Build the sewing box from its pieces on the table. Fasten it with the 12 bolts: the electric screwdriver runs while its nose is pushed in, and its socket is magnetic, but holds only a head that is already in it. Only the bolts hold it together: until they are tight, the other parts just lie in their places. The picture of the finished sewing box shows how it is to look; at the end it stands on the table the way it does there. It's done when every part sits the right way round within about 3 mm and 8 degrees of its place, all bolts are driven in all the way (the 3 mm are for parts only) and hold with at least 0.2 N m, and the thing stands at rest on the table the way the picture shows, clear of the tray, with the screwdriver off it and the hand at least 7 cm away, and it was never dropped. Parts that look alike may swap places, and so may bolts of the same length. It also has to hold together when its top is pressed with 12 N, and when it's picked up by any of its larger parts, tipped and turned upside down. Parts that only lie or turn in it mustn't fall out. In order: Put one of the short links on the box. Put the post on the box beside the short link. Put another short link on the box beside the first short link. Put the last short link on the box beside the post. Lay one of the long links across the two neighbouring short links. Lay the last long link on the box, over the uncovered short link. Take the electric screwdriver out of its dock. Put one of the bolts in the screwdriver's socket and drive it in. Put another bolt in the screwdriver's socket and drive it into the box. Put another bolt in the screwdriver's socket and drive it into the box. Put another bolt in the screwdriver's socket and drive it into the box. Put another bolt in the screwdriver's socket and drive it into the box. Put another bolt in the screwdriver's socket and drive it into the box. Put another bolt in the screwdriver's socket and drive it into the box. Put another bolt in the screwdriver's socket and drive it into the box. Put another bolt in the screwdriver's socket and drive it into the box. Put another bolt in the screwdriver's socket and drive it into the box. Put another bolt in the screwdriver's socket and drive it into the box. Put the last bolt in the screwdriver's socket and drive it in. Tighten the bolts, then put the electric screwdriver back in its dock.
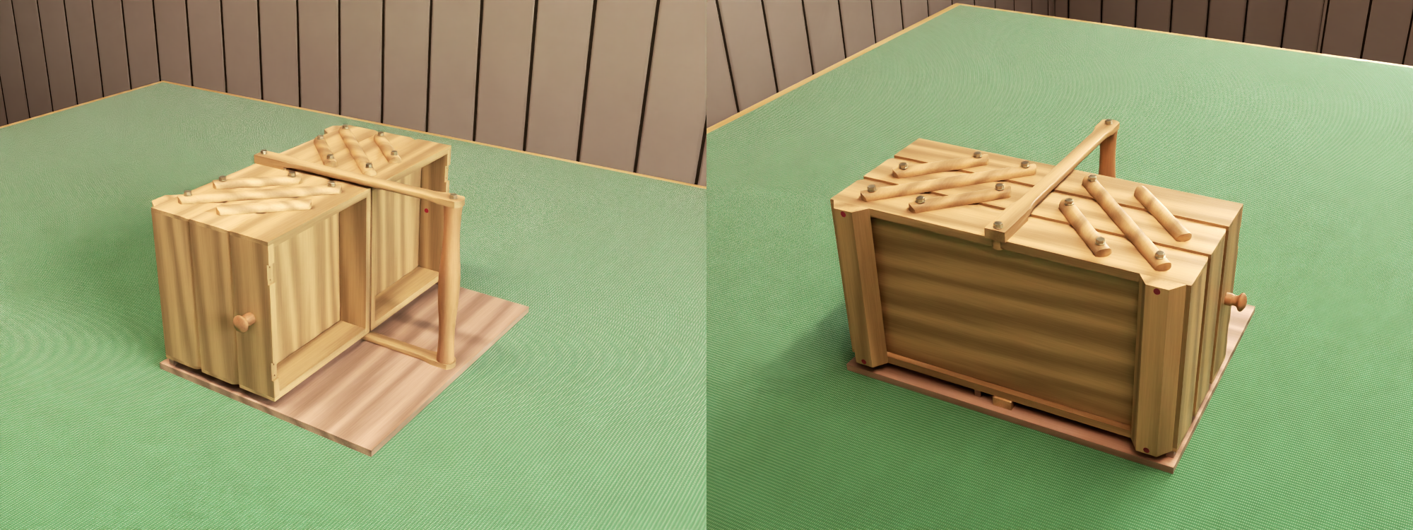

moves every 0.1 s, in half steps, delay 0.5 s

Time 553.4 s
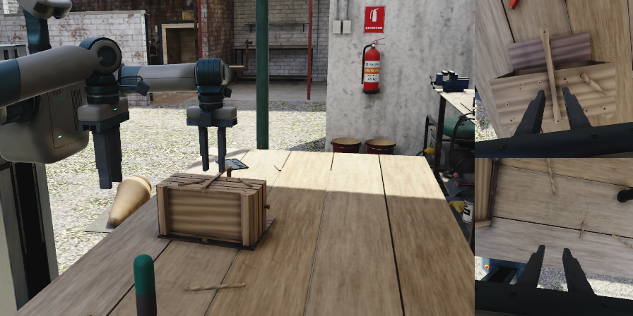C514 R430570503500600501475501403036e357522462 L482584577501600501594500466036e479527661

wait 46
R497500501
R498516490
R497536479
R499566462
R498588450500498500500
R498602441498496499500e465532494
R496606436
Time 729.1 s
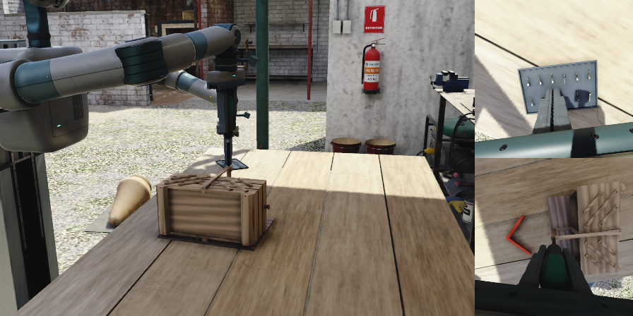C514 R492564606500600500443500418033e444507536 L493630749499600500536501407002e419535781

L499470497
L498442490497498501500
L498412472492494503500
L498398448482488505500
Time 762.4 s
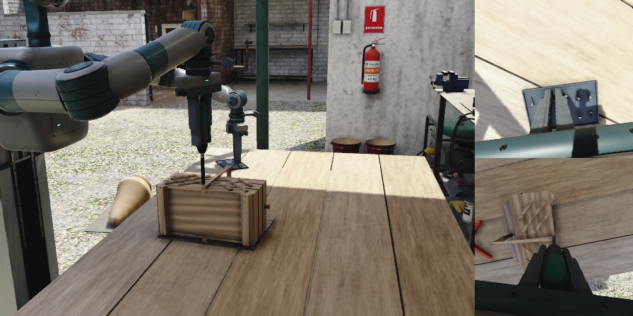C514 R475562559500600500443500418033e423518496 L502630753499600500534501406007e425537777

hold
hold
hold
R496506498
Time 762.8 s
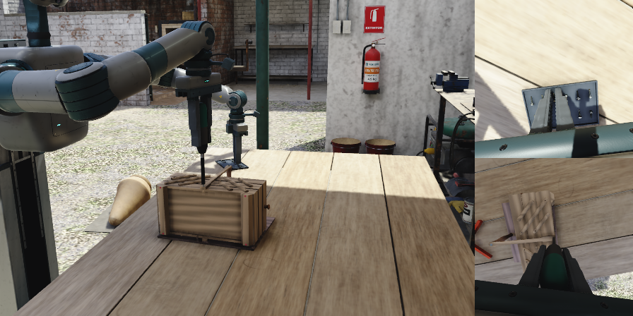C514 R475562559500600501443501418033e423519496 L502630753499600500534501406007e425537777

hold
hold
hold
R497506496
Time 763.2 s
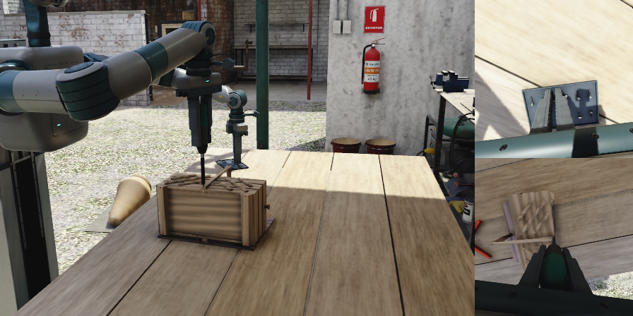C514 R475562559500600500443500418033e423519496 L502630753499600500534501406007e425537777

hold
hold
R498506499
hold
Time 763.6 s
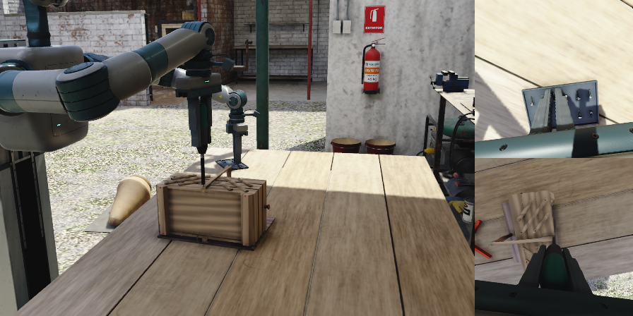C514 R475563559500600500443500418033e423519496 L502630753499600500534501406007e425537777

R498506499
R496506498
hold
R497506496
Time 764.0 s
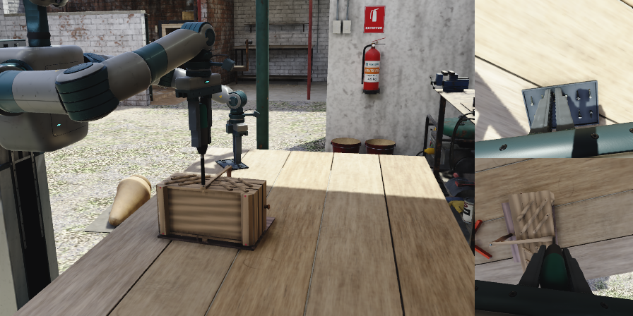C514 R475563559500600501443501418033e423519496 L502630753499600500534501406007e425537777

hold
hold
R496508498
hold
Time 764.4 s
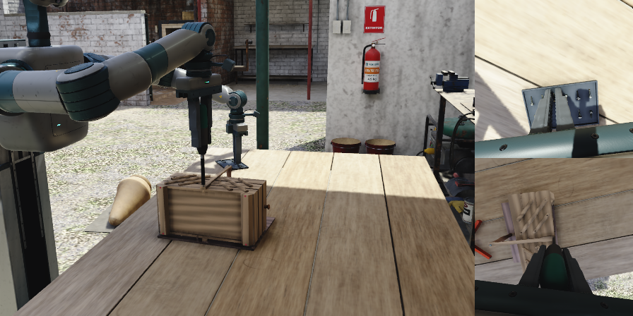C514 R475563559500600500443500418033e423519496 L502630753499600500534501406007e425537777

hold
hold
hold
hold
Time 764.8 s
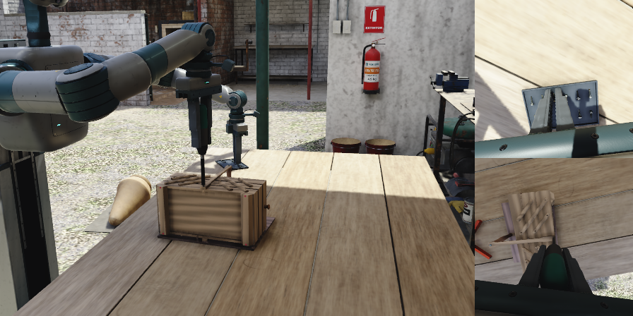C514 R475563559500600500443500418033e423519496 L502630753499600500534501406007e425537777

L499500497
L499500497500500500493
R499508497
hold
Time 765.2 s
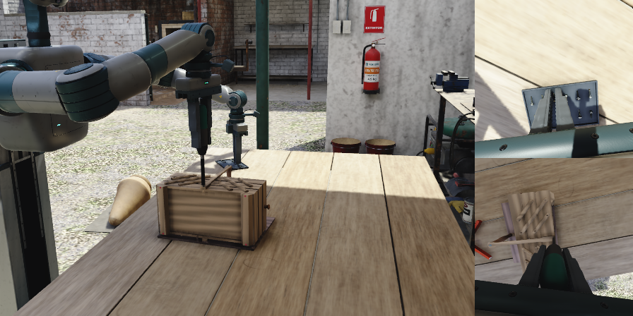C514 R475563559500600500443500418033e423519496 L502630753499600500534501406007e425537777

hold
hold
R496506498
hold
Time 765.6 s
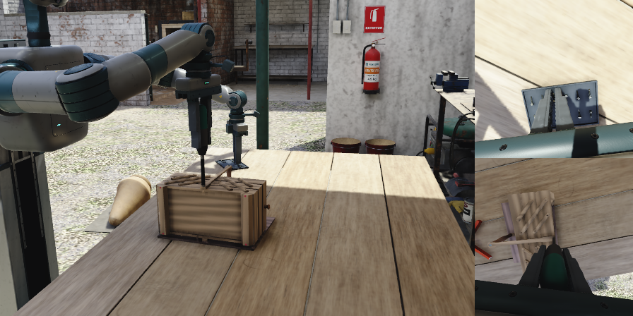C514 R475563559500600500443501418033e423519496 L502630753499600500534501406002e425537777

hold
R496508498
hold
hold
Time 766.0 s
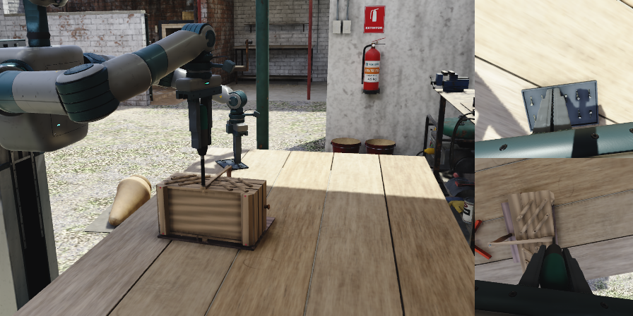C514 R475564559500600500443500418033e423519496 L502630753499600500534501406002e425537777

hold
hold
hold
hold
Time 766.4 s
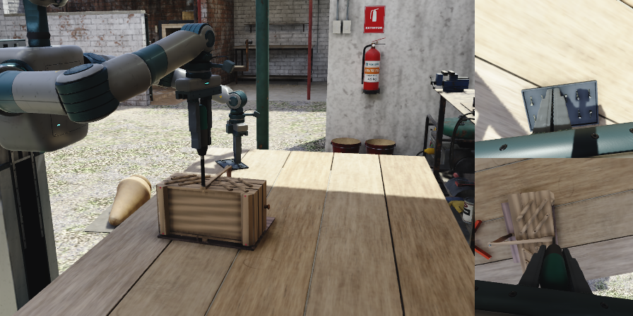C514 R475564559500600500443500418033e423519496 L502630753499600500534501406002e425537777

hold
R499508497
hold
hold
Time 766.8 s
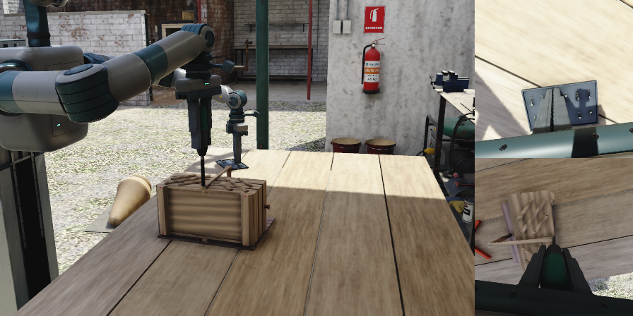C514 R475564559500600500443501418033e423520496 L502630753499600500534501406002e425537777

L498486499
L499462497500498500500
R496506498 L499428484496496500500
L496400462489492504500
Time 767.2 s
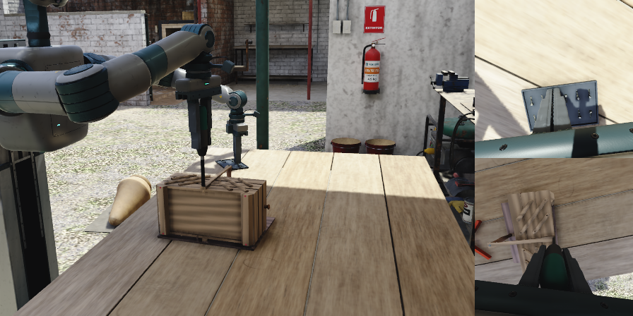C514 R475564559500600500443500418033e423520496 L502630753499600500534501406002e425537777

L490394433479486506500
L487406403468480511500
R499508497 L485430375459474516500
L485452357455470520500
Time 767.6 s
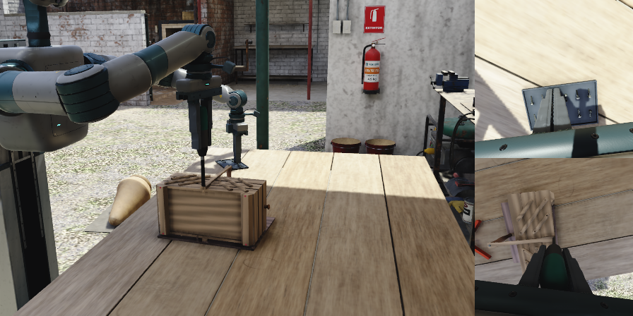C514 R475564559500600500443500418033e423520496 L502628753499600500535501406002e425536778

L483464347451468523500
L481470346452468526500
L482470345451470527500
L484470345453470528500
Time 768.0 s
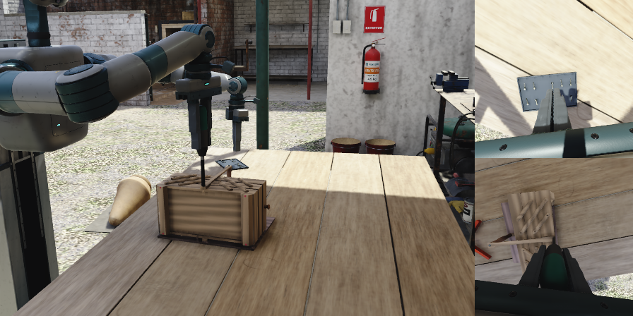C514 R475564559500600500443501418033e423520496 L501612742497599489543491410002e424533778

L484468345452472530500
L483468347453472533500
L480468348452474535500
L482468349453476537500
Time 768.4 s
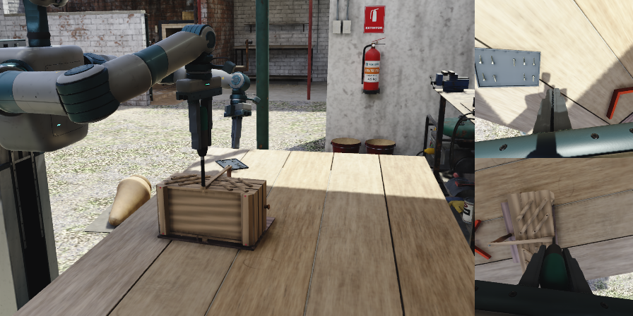C514 R475564559500600500443500418033e423520496 L499606718489592463559476423002e428536776

L484468350455476538500e533540469
L486468351454478540500
L486466351456480541500
L485466353456484541500
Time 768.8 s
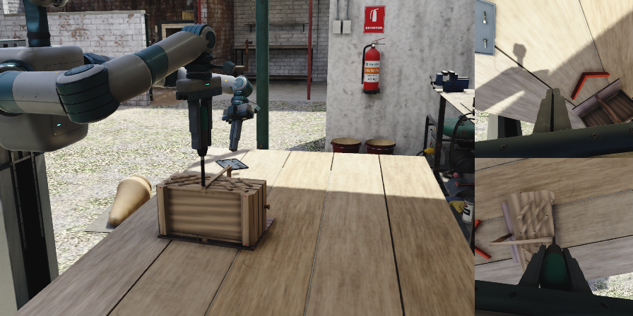C514 R475564559500600500443500418033e423520496 L496601691482574436576470443002e433540772

L486464355457486543500
L486464355457488543500e539570443
L487464358459490543500
L485468362463492540500
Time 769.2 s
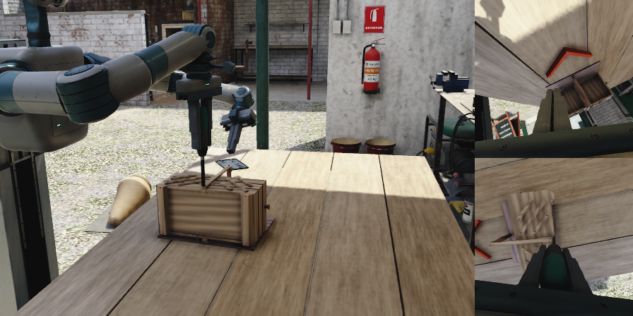C514 R475564559500600500443500418033e423520496 L494596667477551417588476460002e438547767

L484472377469494532500
L481482397479496521500
L484490428
L489496459
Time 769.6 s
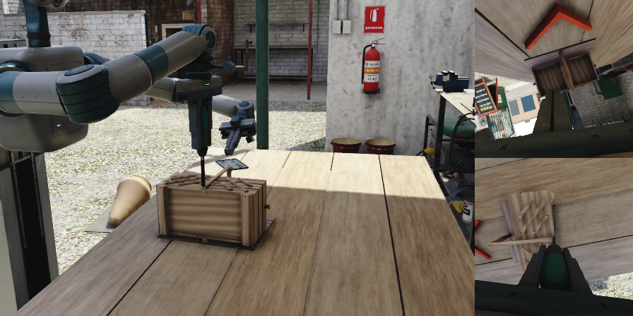C514 R475564559500600500443500418033e423520496 L492591646474528408595488470002e444558759

L494498481
L496498494
hold
hold
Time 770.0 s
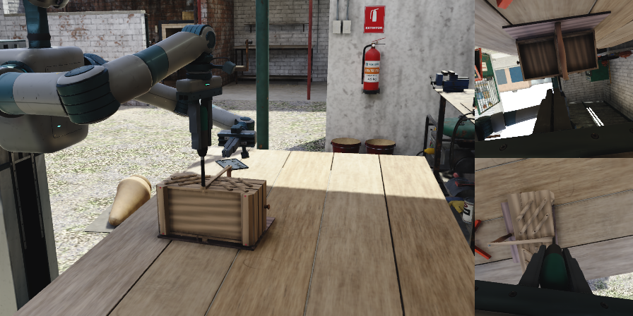C514 R475564559500600501443500418033e423520496 L489587627473508404596500473002e448567750

hold
hold
hold
hold
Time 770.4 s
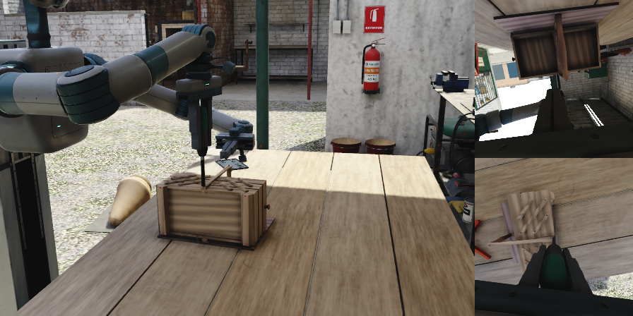C514 R475564559500600500443500418033e423520496 L488587624474507404596500474002e448568749

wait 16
R496506498
R496488498e498484499
R498464499e494448499
R501444521e499410515
R509430551e513390537 Le504496495
R513436588
R520454614e552438585
R522476629
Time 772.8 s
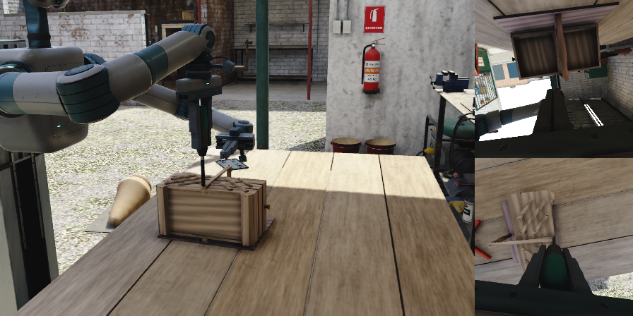C514 R475563559500600500443500418033e423518496 L489587624474507404596500474002e448568749

R527484633
R526486635
R526484635
R524486634
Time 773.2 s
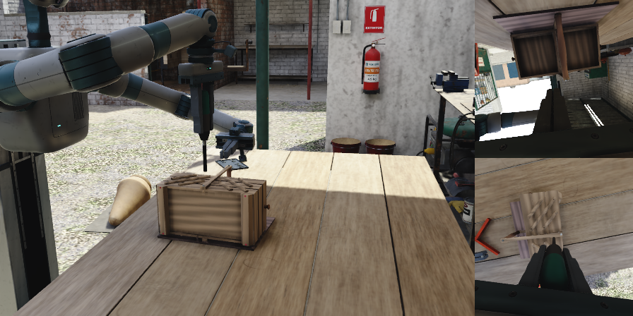C514 R477554570500600500443500418033e427503504 L488587624474507404596500474002e448567749

R524486634
R523486631
R522488629
R516500608e525494603
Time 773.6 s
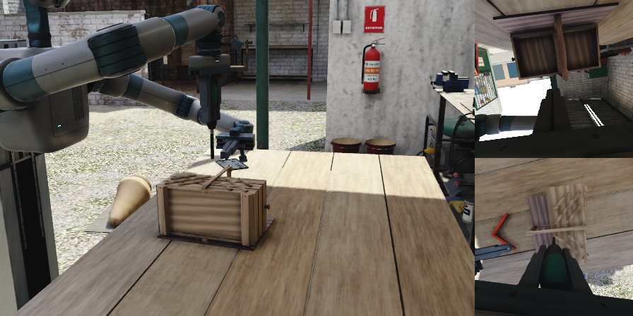C514 R482552592499600500443500418033e437499522 L489587624474507404596500474002e449567749

R512518577
R506522543
R501516516
hold
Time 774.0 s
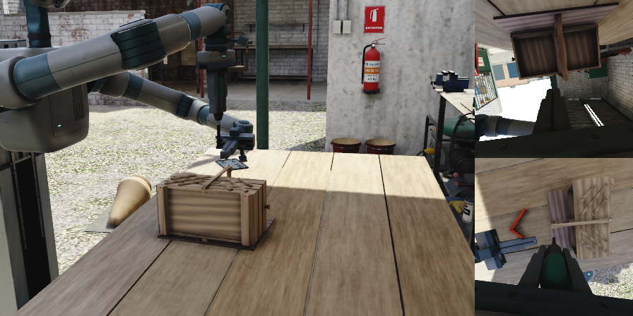C514 R486550614499600500443500418033e444497542 L489587624474507404596500474002e449567749

hold
hold
hold
hold
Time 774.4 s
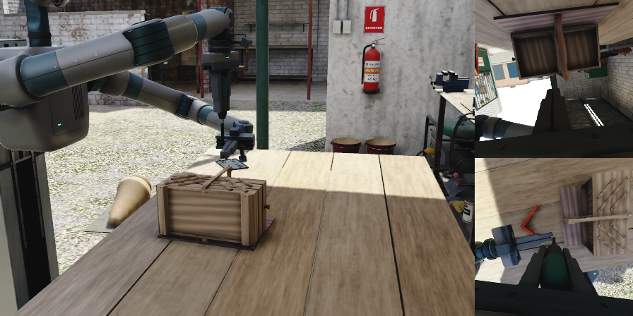C514 R488553624500600500443500418033e446498551 L489587624474507404596500474002e449567749

hold
hold
hold
hold
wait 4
